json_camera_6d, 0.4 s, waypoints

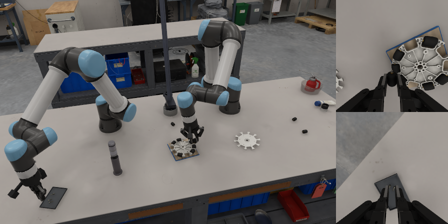R -568 370 1065, 4 83 56, -83 -28 48, 13. L 146 148 1338, 23 76 60, -96 10 25, 20. Camera 958, -4 -83 -56
{"right": {"position": [-0.568, 0.370, 1.065], "rotation": [-0.555, 0.481, -0.678, -0.831, -0.282, 0.480], "gripper": 0.013}, "left": {"position": [0.146, 0.148, 1.338], "rotation": [-0.134, 0.637, -0.759, -0.963, 0.097, 0.251], "gripper": 0.020}}

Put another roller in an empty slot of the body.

{"right": {"position": [-0.568, 0.371, 1.065], "rotation": [-0.556, 0.481, -0.678, -0.830, -0.282, 0.481], "gripper": 0.013}, "left": {"position": [0.053, 0.151, 1.341], "rotation": [-0.034, 0.667, -0.744, -0.931, 0.249, 0.265], "gripper": 0.000}}
